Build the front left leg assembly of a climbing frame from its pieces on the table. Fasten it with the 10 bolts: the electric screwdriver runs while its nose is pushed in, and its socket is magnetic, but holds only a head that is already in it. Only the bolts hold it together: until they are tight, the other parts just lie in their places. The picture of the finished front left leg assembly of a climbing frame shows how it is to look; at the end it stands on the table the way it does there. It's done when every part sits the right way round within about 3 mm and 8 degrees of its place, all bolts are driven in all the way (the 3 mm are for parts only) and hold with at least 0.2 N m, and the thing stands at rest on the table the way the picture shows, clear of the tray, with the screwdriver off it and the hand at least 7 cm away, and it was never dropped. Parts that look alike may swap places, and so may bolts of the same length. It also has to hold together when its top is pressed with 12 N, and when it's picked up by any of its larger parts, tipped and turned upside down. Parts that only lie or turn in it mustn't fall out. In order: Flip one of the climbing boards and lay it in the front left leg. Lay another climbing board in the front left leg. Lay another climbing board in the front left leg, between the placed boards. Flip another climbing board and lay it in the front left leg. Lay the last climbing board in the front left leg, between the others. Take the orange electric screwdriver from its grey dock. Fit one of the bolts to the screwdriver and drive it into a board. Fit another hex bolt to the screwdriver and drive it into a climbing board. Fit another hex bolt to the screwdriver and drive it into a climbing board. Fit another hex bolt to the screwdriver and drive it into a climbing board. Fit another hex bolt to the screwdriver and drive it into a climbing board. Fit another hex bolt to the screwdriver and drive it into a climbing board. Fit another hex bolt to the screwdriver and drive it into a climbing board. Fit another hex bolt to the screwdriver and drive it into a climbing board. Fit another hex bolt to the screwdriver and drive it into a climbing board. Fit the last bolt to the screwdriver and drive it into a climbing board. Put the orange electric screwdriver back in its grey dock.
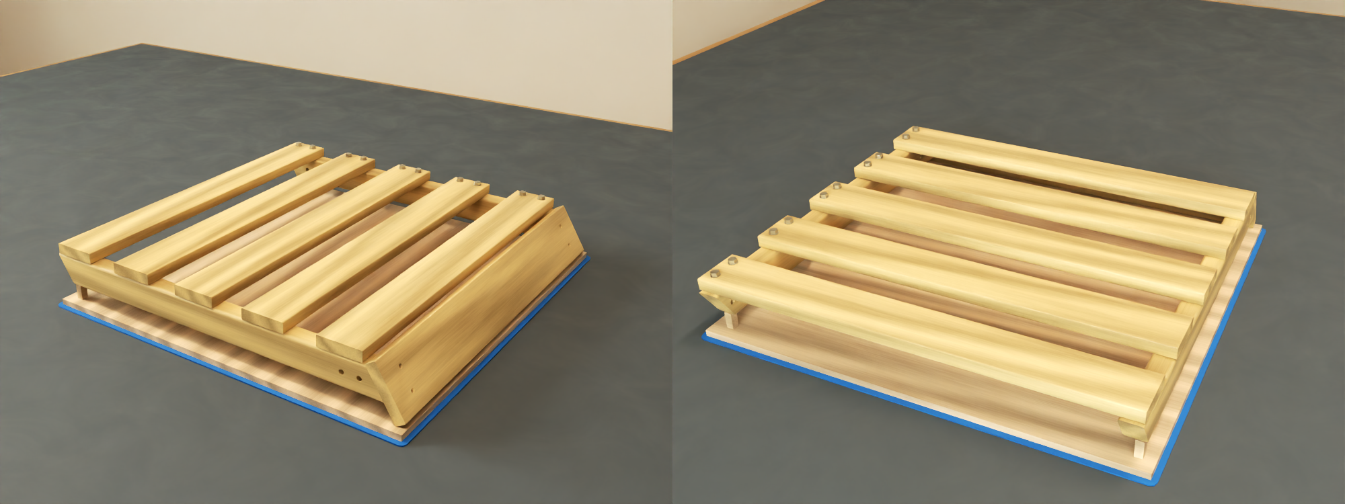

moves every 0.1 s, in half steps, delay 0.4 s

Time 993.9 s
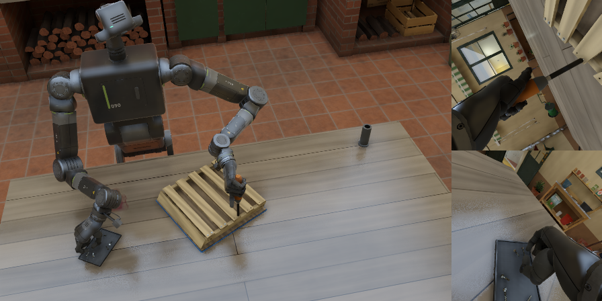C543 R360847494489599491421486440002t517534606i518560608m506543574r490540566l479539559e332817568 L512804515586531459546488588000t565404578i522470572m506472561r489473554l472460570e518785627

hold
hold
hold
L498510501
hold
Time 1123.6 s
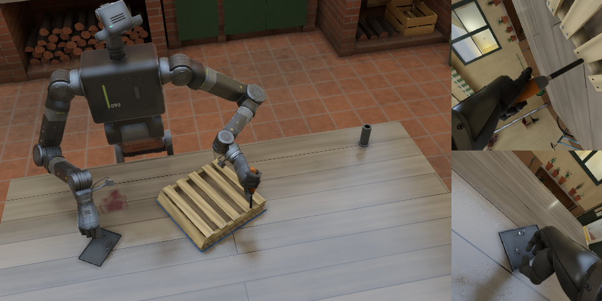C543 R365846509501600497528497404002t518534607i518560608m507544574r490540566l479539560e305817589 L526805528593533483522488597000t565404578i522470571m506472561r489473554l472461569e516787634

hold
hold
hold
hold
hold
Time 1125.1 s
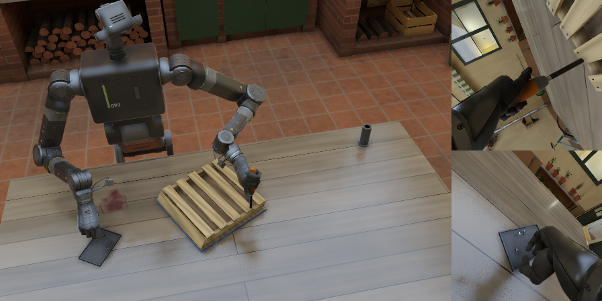C543 R365846509501600497528497404002t518534607i518560608m507544574r490540566l479539560e305817589 L526805528593533483522488597000t565404578i522470571m506472561r489473554l472461569e516787634

hold
hold
hold
hold
hold
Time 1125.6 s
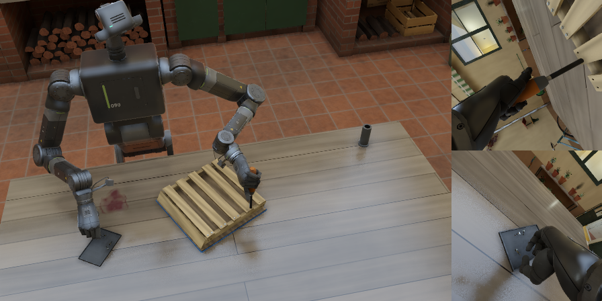C543 R365846509501600497528497404002t518534607i518560608m507544574r490540566l479539560e305817589 L526805528593533483522488597000t565404578i522470571m506472561r489473554l472461569e516787634

hold
hold
hold
hold
hold
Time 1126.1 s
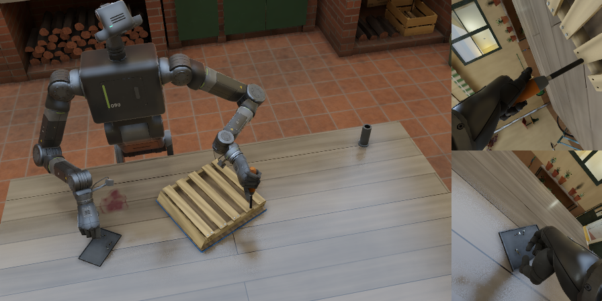C543 R365846509501600497528497404002t518534607i518560608m507544574r490540566l479539560e305817589 L526805528593533483522488597000t565404578i522470571m506472561r489473554l472461569e516787634

hold
hold
hold
hold
hold
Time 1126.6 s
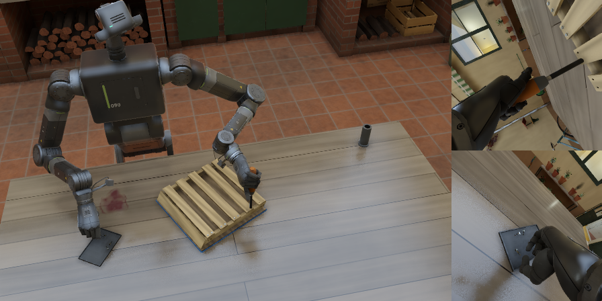C543 R365846509501600497528497404002t518534607i518560608m507544574r490540566l479539560e305817589 L526805528593533483522488597000t565404578i522470571m506472561r489473554l472461569e516787634

hold
hold
hold
hold
hold
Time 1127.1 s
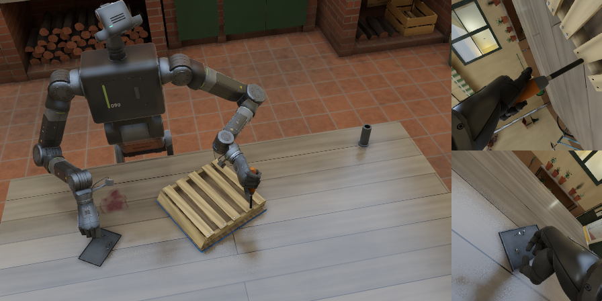C543 R365846509501600497528497404002t518534607i518560608m507544574r490540566l479539560e305817589 L526805528593533483522488597000t565404578i522470571m506472561r489473554l472461569e516787634

hold
hold
hold
hold
hold
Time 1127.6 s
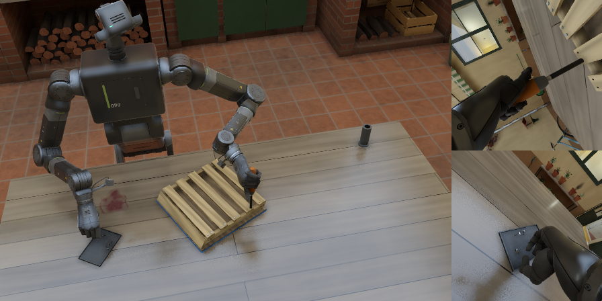C543 R365846509501600497528497404002t518534607i518560608m507544574r490540566l479539560e305817589 L526805528593533483522488597000t565404578i522470571m506472561r489473554l472461569e516787634

hold
hold
hold
hold
hold
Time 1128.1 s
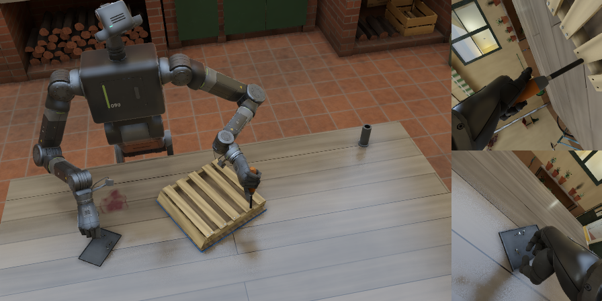C543 R365846509501600497528497404002t518534607i518560608m507544574r490540566l479539560e305817589 L526805528593533483522488597000t565404578i522470571m506472561r489473554l472461569e516787634

hold
hold
hold
hold
hold
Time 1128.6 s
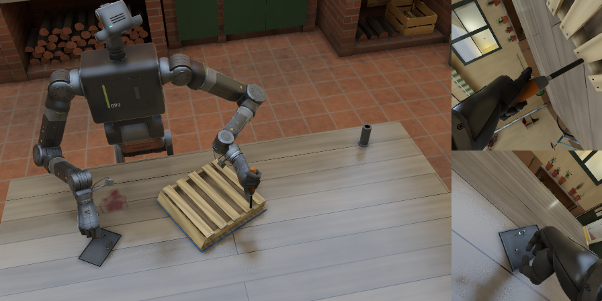C543 R365846509501600497528497404002t518534607i518560608m507544574r490540566l479539560e305817589 L526805528593533483522488597000t565404578i522470571m506472561r489473554l472461569e516787634

hold
hold
hold
hold
hold
